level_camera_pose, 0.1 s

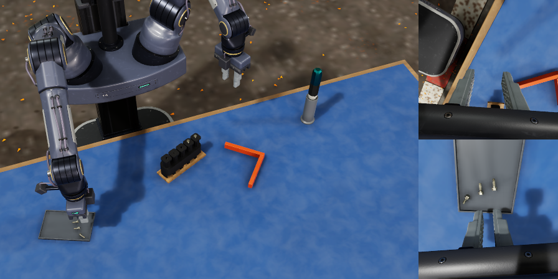R -338 1412 882, 4 100 2, -10 -1 100, 13. L 85 1297 1320, 0 100 0, 70 0 -71, 38. Base. Camera 1469, 1 77 64, 100 -1 0
R415853471504600502490499600013 L521824580500600500570500429038 B500500500

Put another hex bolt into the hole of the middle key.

R413858468500600501489499599013 L521824580501600500570500429038
